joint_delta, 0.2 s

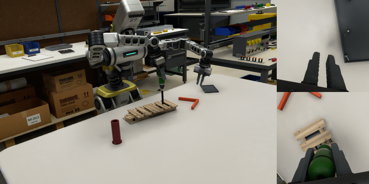R joints 122 25 -106 106 -66 66 10, 404 -9 984, 11 24 -96, 91 -42 1, 31. L joints 62 85 -70 106 95 -91 -46, 327 412 823, -19 -12 -97, 89 39 -22, 14. Torso joints 325. Base. Camera 1396 -961 1398, -74 58 -34, 63 77 -7

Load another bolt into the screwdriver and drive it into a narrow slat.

R500501501500501501500490 L492528500521461537416500 B500500500
